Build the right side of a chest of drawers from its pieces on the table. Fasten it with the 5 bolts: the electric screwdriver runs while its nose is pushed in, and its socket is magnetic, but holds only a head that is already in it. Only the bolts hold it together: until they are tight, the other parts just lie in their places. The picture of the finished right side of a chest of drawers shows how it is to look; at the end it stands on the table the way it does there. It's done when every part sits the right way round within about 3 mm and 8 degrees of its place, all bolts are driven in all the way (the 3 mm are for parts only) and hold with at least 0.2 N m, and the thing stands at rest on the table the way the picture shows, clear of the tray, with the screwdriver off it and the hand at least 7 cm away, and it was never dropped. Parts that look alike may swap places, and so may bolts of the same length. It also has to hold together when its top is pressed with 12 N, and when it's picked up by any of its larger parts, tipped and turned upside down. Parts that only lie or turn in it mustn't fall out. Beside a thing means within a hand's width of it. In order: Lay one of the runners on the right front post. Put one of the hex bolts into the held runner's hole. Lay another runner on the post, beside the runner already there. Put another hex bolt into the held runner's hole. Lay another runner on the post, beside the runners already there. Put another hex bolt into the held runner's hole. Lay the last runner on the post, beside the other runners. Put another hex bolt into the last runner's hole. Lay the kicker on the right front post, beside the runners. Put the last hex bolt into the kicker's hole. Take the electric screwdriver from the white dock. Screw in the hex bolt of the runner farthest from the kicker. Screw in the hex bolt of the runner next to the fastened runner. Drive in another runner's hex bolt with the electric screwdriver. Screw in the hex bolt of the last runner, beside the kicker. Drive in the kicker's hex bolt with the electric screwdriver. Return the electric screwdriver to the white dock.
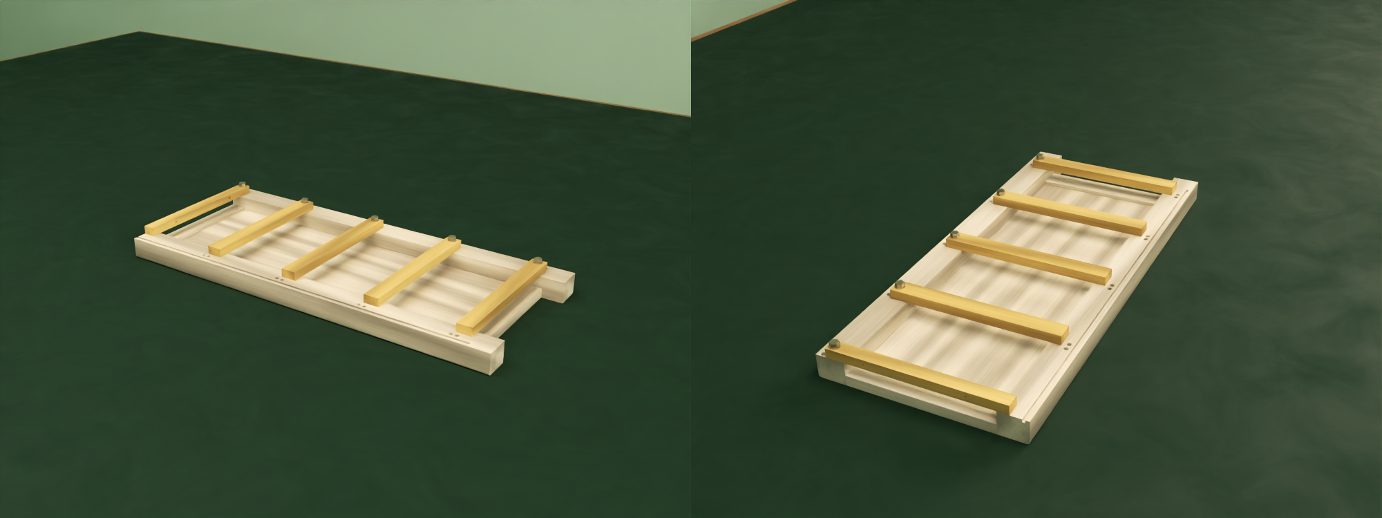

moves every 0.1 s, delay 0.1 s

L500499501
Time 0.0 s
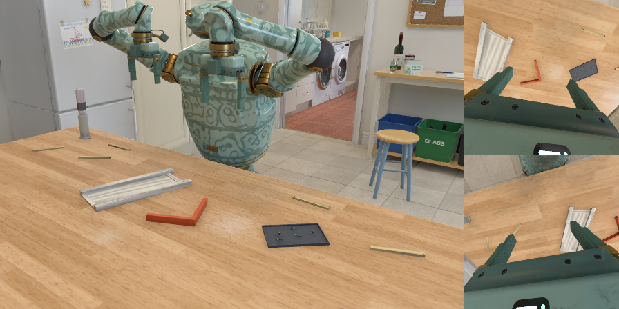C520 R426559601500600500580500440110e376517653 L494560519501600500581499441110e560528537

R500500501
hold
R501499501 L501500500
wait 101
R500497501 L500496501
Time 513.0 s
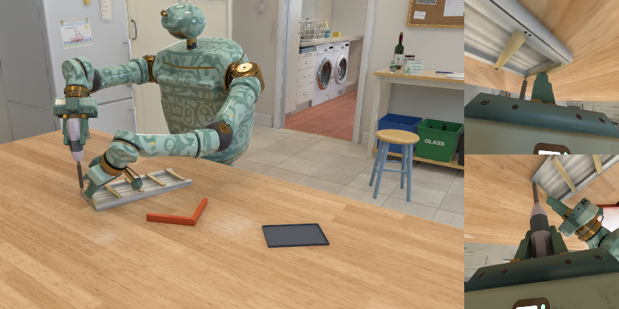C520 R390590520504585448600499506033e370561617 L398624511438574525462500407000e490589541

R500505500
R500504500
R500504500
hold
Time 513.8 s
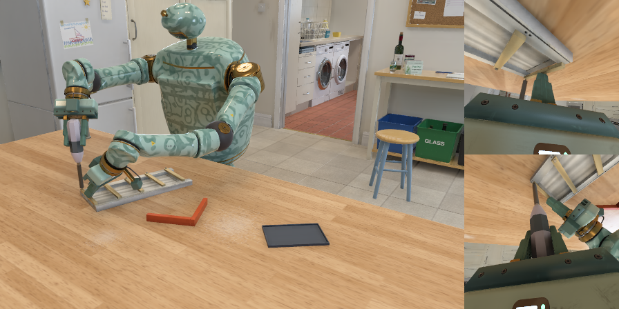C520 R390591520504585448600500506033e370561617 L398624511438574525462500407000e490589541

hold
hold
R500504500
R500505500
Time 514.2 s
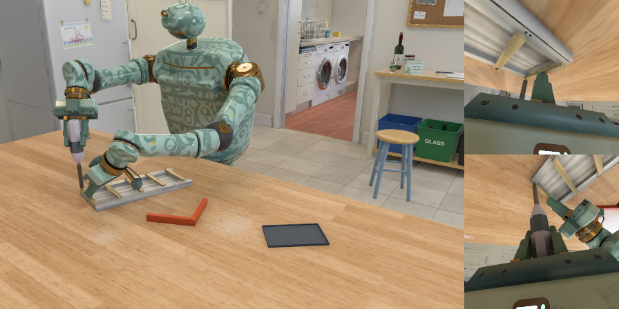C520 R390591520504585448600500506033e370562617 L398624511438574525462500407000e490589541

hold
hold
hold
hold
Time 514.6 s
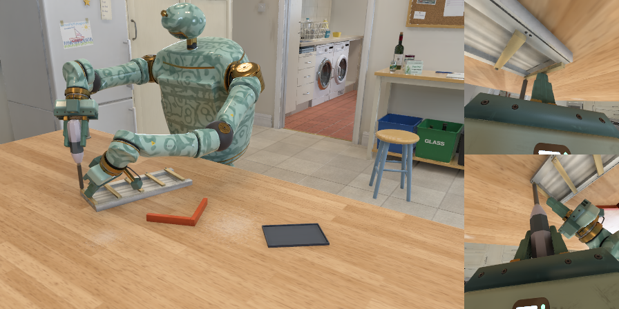C520 R390591520504585448600500506033e370562617 L398624511438574525462500407000e490589541

R500505500
hold
hold
R500505501
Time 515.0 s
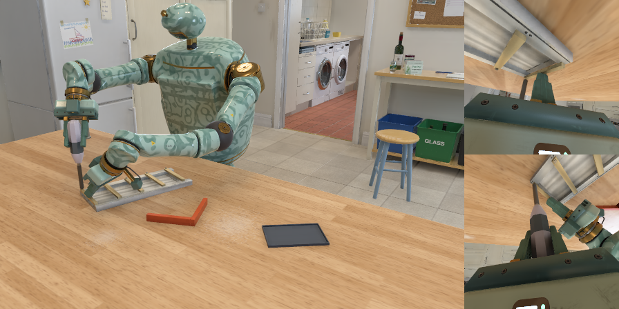C520 R390591520503585448600500506033e370562617 L398624511438574525462500407000e490589541

hold
R499505500
hold
hold
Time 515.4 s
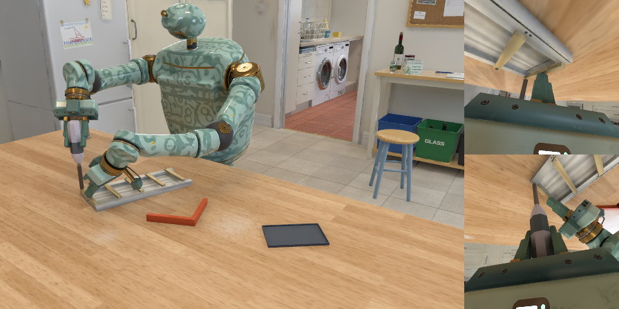C520 R390591521504585447600500506033e369562617 L398624511438574525462500407000e490589541

R500505499
hold
R500505500
hold
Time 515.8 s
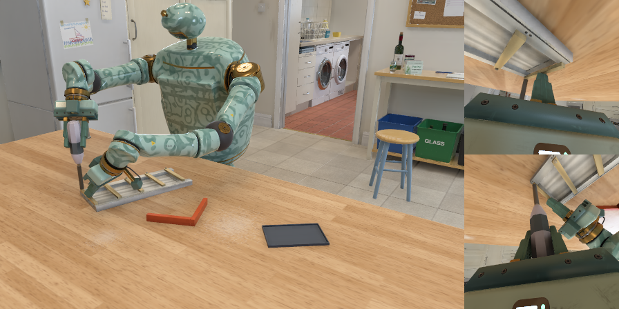C520 R390592520504585448600500506033e370562617 L398624512438574525462500407000e490589541

R500505500
R500505500
hold
R500505500
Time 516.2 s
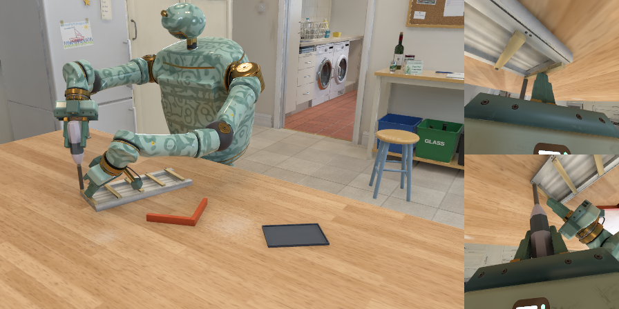C520 R390592520504585448600500506033e370562617 L398624512438574525462500407000e490589541

R500506500
hold
hold
hold
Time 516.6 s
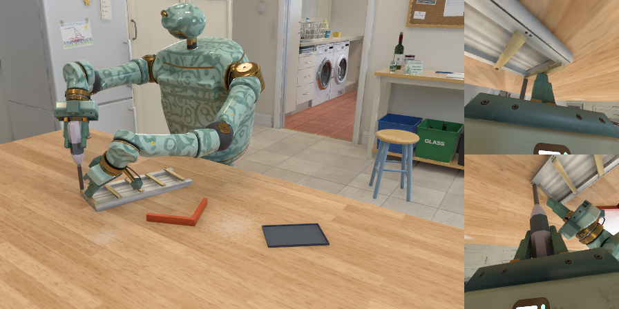C520 R390592521504585448600500507033e369562617 L398624512438574525462500407000e490589541

hold
hold
hold
hold
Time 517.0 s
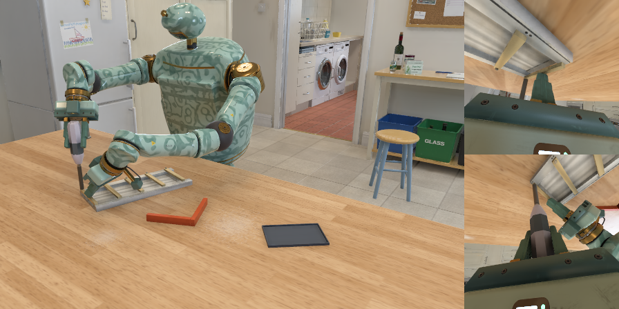C520 R390592521504585448600500506033e369562617 L398624512438574525462500407000e490589541

Re511528495
hold
hold
hold
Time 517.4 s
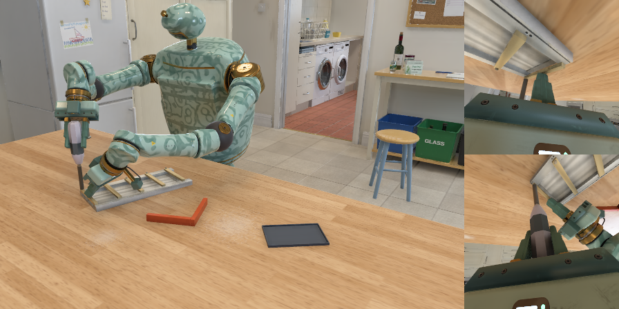C520 R390592520503585448600500506033e372569616 L398624512438574526462501407000e490589541

hold
hold
hold
hold
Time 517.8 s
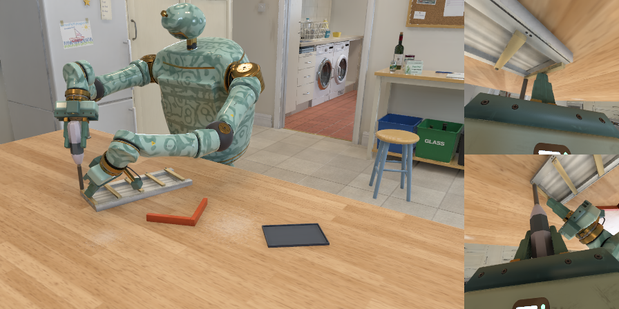C520 R390592521504585448600500506033e372569616 L398624512438574525462500407000e490589541

hold
hold
hold
hold
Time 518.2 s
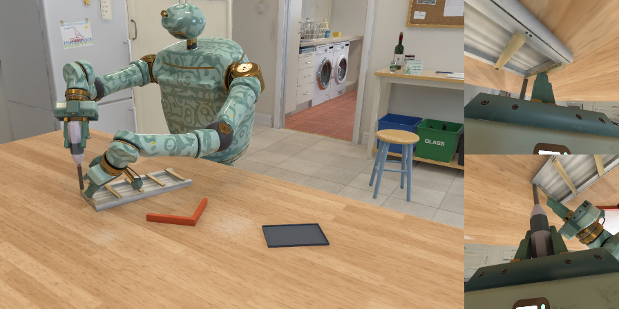C520 R390592521504585448600500506033e372569616 L398624512438574525462500407000e490589541

hold
hold
hold
hold
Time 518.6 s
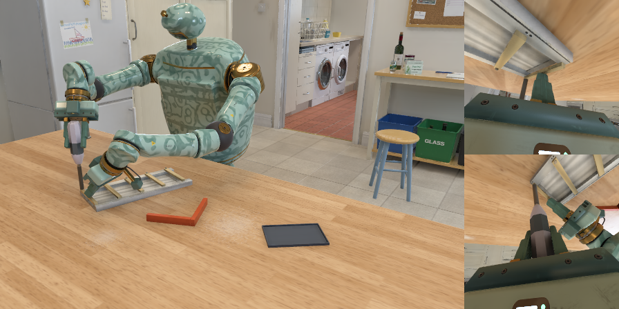C520 R390592521504585448600500506033e372569616 L398624512438574525462500407000e490589541

hold
hold
hold
hold
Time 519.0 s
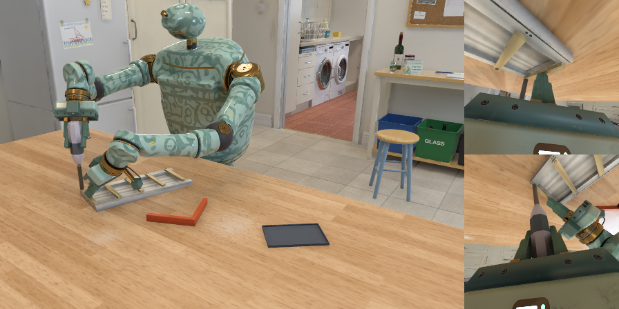C520 R390592521504585448600500506033e372569616 L398624512438574525462500407000e490589541

hold
hold
hold
hold
